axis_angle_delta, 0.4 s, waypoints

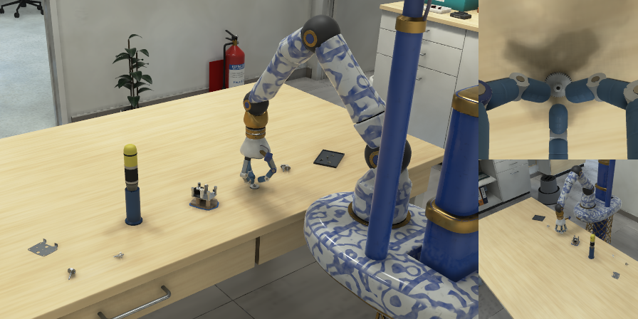R 476 75 19, -5 1 -100, 69 72 -3, 16, tips 0 -16 133, 14 8 133, -14 8 133. Base. Camera -785 1140 884, 71 -56 -43, -61 -79 3

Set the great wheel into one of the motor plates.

position: 0.0 0.0 -1.1; gripper: 1.6; thumb: 0.0 0.0 0.0; index: 0.0 0.0 0.0; middle: 0.0 0.0 0.0
